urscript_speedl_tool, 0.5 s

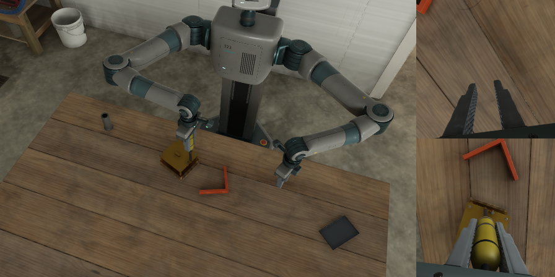R -48 1249 823, 0 100 0, -48 0 -88, 31. L 345 1320 689, 0 100 0, 68 0 74, 30. Base. Camera 1468, 2 82 57, 100 -2 0

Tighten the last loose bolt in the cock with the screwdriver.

speedl(in_tool([0.001, -0.001, 0.005, 0.00, 0.00, 0.00]), a=5) # right
rq_move(255) # right
speedl(in_tool([0.000, 0.000, 0.000, 0.00, 0.00, 0.00]), a=5) # left
rq_move(195) # left
set_base([0.000, 0.000, 0.000])
